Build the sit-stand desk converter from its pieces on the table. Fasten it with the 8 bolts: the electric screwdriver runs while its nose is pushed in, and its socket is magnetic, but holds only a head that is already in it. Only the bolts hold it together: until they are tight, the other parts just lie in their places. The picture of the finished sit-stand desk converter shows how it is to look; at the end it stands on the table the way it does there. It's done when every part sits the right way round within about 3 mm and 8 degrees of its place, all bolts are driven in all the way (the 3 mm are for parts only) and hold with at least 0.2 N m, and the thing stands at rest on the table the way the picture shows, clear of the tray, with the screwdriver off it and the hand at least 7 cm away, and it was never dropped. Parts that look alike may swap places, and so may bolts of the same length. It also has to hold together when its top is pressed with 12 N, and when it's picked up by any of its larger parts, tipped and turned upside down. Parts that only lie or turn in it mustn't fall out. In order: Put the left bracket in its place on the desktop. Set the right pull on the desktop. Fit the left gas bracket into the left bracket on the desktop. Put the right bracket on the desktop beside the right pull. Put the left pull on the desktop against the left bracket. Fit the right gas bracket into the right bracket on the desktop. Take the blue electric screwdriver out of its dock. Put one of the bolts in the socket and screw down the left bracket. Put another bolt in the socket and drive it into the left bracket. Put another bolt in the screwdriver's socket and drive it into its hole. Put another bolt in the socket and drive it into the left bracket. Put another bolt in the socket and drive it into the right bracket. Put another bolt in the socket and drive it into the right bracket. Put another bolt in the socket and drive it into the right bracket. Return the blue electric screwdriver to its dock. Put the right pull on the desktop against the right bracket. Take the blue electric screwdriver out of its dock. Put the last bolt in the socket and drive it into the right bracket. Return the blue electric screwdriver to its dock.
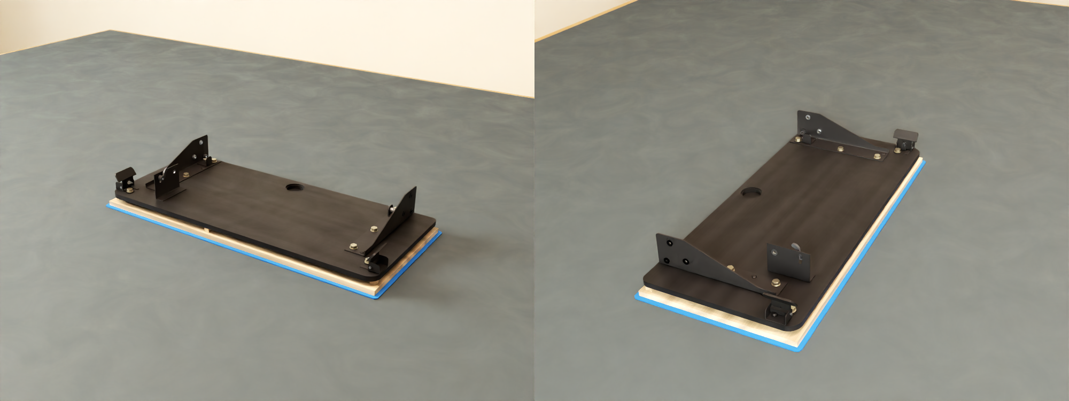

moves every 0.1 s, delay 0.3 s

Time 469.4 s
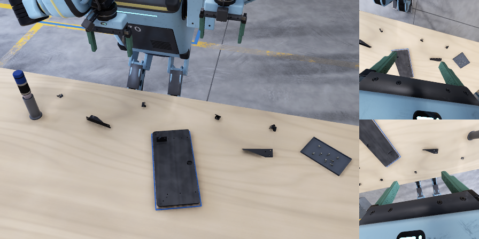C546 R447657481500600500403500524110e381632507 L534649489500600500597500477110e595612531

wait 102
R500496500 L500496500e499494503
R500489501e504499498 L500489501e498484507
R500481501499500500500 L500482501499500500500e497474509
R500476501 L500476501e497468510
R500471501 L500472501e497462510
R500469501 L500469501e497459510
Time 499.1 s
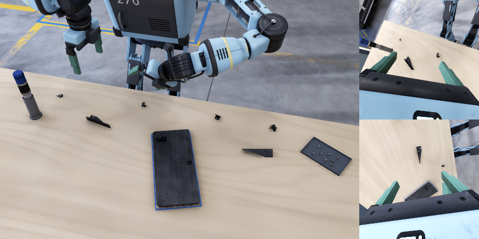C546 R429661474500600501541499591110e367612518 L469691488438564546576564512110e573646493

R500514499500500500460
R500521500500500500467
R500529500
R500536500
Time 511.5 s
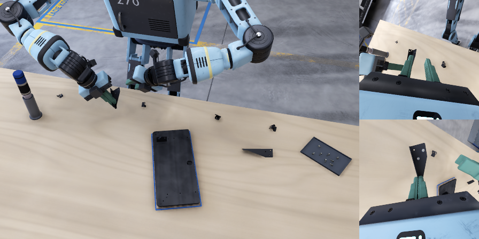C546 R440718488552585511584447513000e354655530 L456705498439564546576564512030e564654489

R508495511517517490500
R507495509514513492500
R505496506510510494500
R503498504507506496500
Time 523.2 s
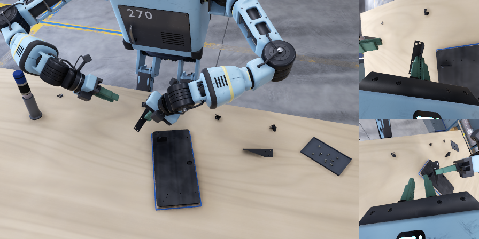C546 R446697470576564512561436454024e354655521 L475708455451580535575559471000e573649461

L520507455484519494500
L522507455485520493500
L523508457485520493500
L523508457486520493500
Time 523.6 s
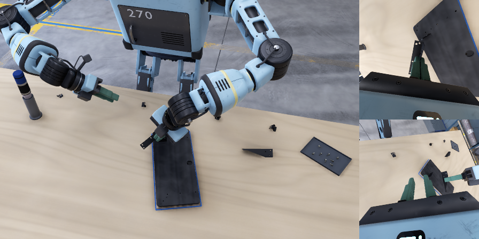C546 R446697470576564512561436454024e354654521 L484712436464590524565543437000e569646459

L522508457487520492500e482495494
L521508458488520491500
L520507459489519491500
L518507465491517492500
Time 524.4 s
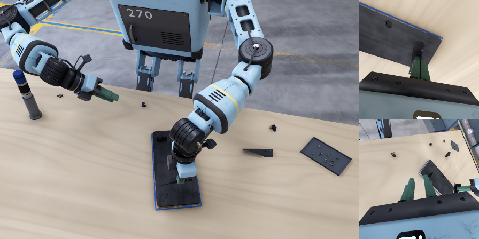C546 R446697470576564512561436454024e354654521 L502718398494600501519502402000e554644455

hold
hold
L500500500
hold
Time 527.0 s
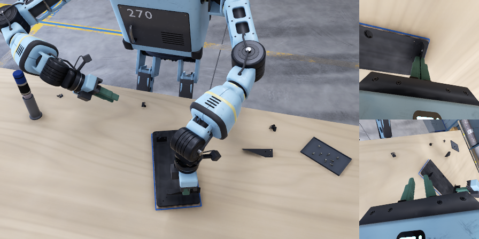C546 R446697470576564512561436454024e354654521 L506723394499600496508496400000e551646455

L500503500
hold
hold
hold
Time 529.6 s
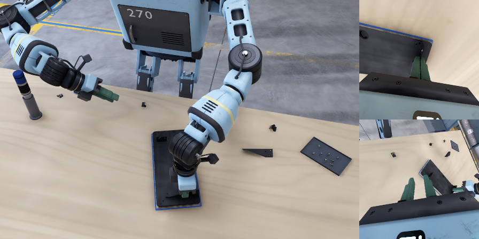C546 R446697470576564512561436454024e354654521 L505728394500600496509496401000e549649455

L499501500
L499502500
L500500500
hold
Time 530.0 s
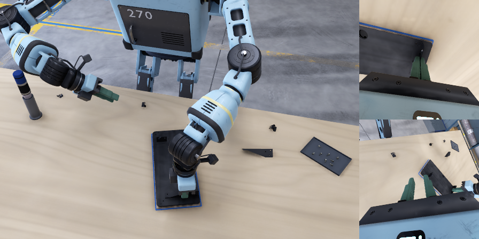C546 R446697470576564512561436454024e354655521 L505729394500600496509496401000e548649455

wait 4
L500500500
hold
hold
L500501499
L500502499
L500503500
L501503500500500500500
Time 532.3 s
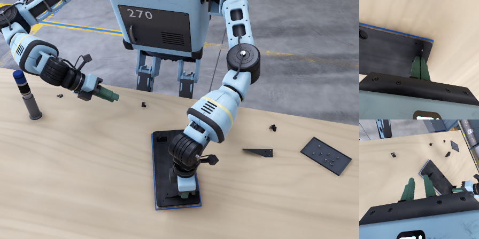C546 R446697470576564512561436454024e354655521 L505729394500600496509496400000e547649455

hold
hold
hold
hold
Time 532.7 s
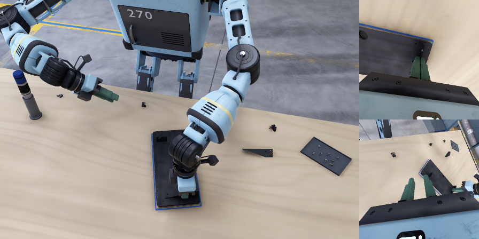C546 R446697470576564512561436454024e354655521 L505729394500600497508497400000e547649455

hold
L499501500
L499502500
L499503500
hold
L500503500
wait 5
Le503515504
hold
hold
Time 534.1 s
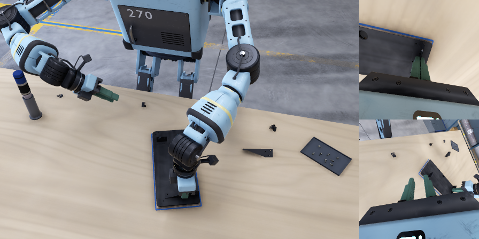C546 R446697470576564512561436454024e354655521 L505729394501600497509497400000e547649455

hold
hold
hold
hold
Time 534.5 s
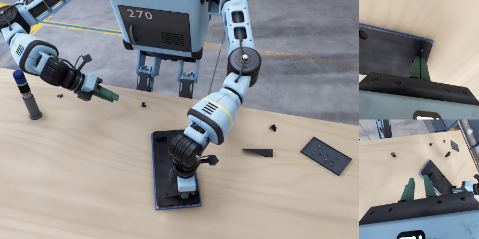C546 R446697470576564512561436454024e354655521 L505729394500600497509497400000e548653456

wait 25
L500503500500500500514
L500503500500500500509
hold
hold
hold
hold
L500500499
L500498500
L500497500
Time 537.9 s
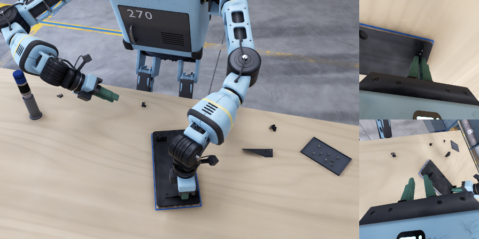C546 R446697470576564512561436454024e354655521 L505730394500600497509497400008e548653456

L500495499
L500491499
L501486501
L502482502500500500536
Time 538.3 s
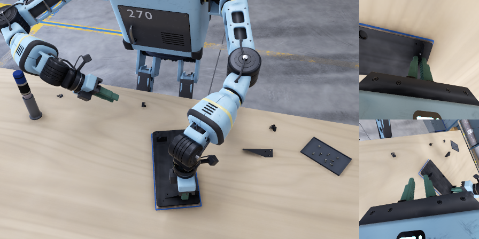C546 R446697470576564512561436454024e354655521 L505729394500600497509497400008e548653456

L506481506500501500500
L511482511500502500500
L519487517500503500500
L526492524501504500500
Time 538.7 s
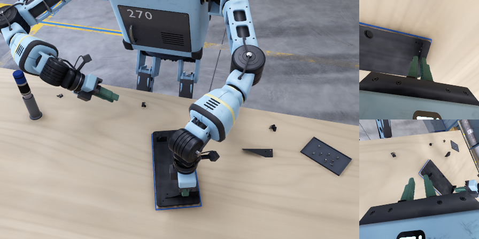C546 R446697470576564512561436454024e354655521 L505723395500600496509496400013e551650456

L532498530501504500500e545494513
L535502534501505500500
L537504535501505500500
L539505535501506500500
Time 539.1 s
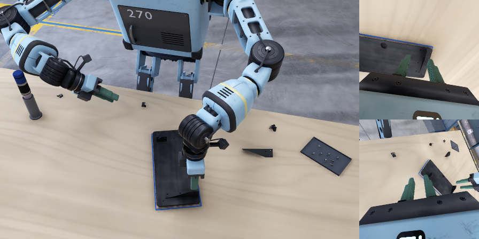C546 R446697470576564512561436454024e354655521 L515717403500600496503496400044e571646459

L539504535501506500500
L538502534502505500500
L538502534502505500500e536491529
L537502533501506500500
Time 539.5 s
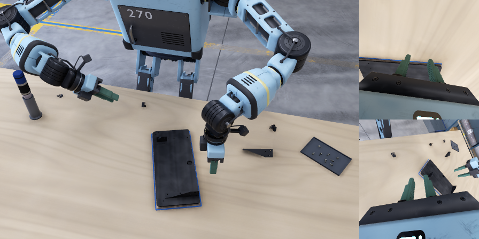C546 R446697470576564512561436454024e354655521 L529718417500600496496496400044e586645467

L537503533501506500500
L537504534501505500500
L538505534501505500500
L538504534501506500500
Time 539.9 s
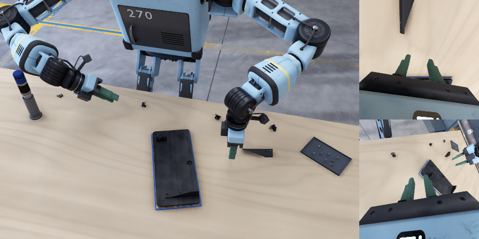C546 R446697470576564512561436454024e354655521 L546719432500600498488498401044e603642480

L539503534501506500500
L540501534501505500500
L539502534501505500500
L537503533501505500500
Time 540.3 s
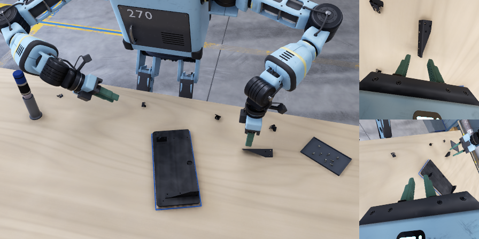C546 R446697470576564512561436454024e354655521 L563721447500600499479499402044e615637496

L533503529500504500500
L527503524500504500500
L519503518501503500500e504494520
L511502511501502500500
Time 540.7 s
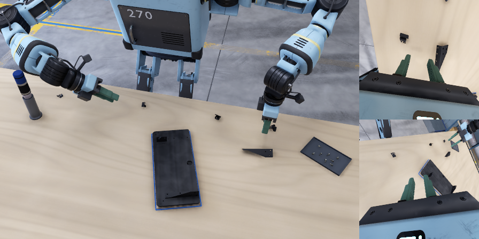C546 R446697470576564512561436454024e354655521 L580722461500600499471499404044e623630514

L506501505
hold
hold
hold
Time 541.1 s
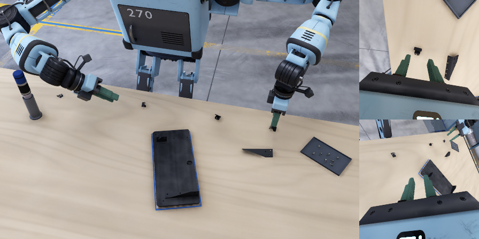C546 R446697470576564512561436454024e354654521 L589723470499600500467500406044e625626524

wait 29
L500501500500500500494
L500503501
L499505501500500500494
L499508501500501500500
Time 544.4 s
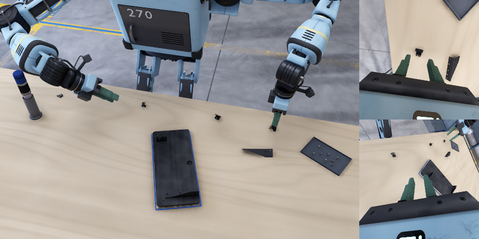C546 R446697470576564512561436454024e354654521 L590723470500600500467500406044e625626524

L499511501
L498514501500501500500
L498515501
L500513501500500500503
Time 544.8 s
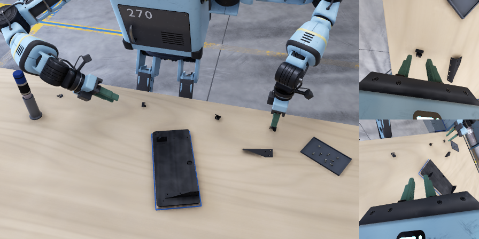C546 R446697470576564512561436454024e354654521 L589727471500600500466500406037e625627522

L500509500
L500505500500500500496
L500503500
hold
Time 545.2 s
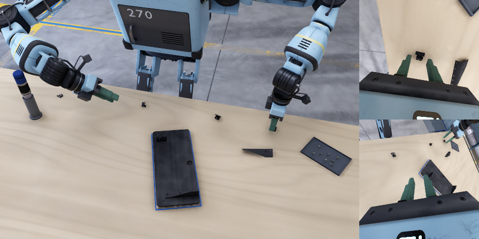C546 R446697470576564512561436454024e354654521 L589732471499600500466500406040e624628520

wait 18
L500500500500500500496
hold
L500500500500500500496
L500500500500500500496
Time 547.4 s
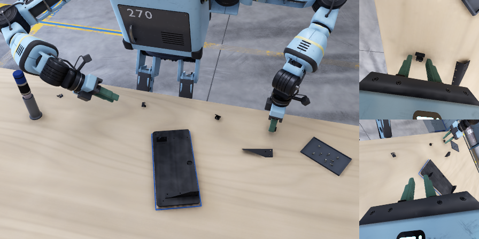C546 R446697470576564512561436454024e354654521 L589733471499600500466500406036e624629519

hold
L500500500500500500496
hold
L500500500500500500496
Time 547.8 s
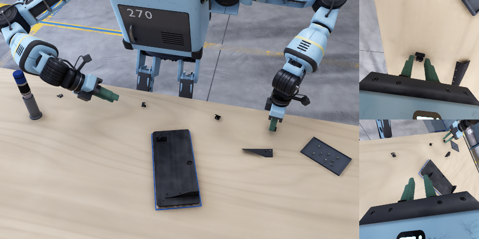C546 R446697470576564512561436454024e354654521 L589733471499600500466500406028e624629519

hold
L500500500500500500496
hold
L500500500500500500496
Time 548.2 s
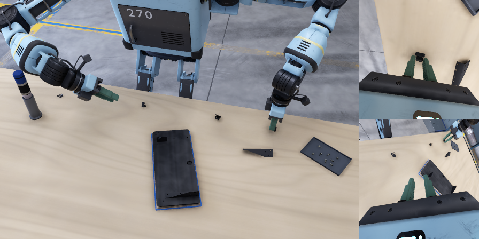C546 R446697470576564512561436454024e354654521 L589733471499600500466500406020e624629519

hold
hold
hold
hold
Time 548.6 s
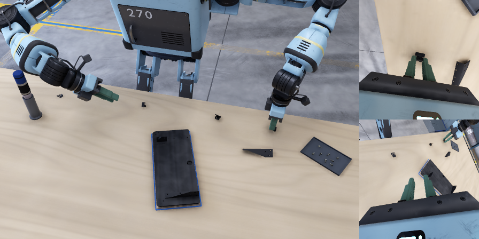C546 R446697470576564512561436454024e354654521 L589733471499600500466500406017e624629519

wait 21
R500500500499499500526
R499500498498497500500 L500498500
R499500495495495499500 L500494500
R499499493491491498500 L500490500500501500500
R499499491487486497500 L498486500499502500500
R498499487482482496500 L493480499499503502500
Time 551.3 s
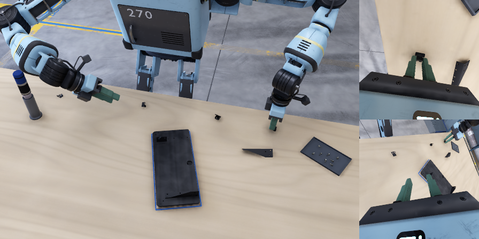C546 R446697469576564513563433459050e355655520 L589732471500600500466500406017e624628519

R497499484479479496500 L488476497498505503500
R497500483478478495500 L480474496497509505500
R497500482478478494500 L472474494496513507500
R497500482478477494500 L465476493494517508500
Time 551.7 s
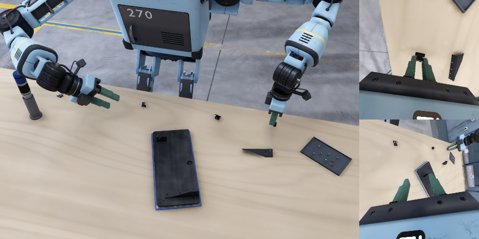C546 R445696464576563516565425489050e357656518 L587725470498600499462498408017e625627523

R497500482477477494500 L459479492492520509500
R497500482477477494500 L454482491490522510500
R497500483478477493500 L452484490488523511500e499507492
R498499483478477492500 L452486489487523511500
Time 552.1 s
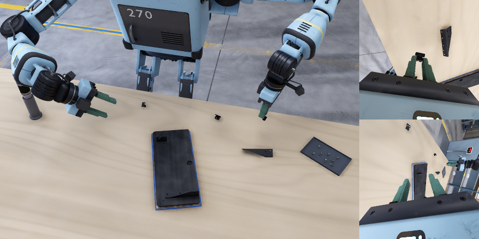C546 R444696455574563521551425542050e364659511 L571713467484598491440484421017e625625525

R498499483478477492500 L452489489486523510500
R498499482478477492500 L451492489484522509500
R497500482478477492500 L450493489483522508500
R497500482478477491500 L450494488482521508500
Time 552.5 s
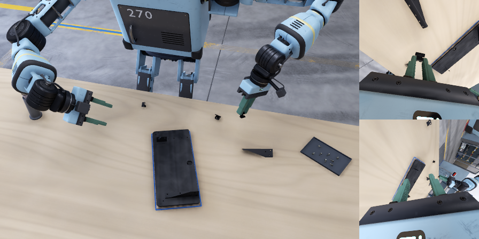C546 R442696448573563526522442578050e372660505 L550707463465592482422461452017e624628519

R498500483479478491500 L451495488481520508500
R498501484480479491500 L451498489480520507500
R499501486481480492500 L450500489479519506506
R503503490484483493500 L450500488478517506500
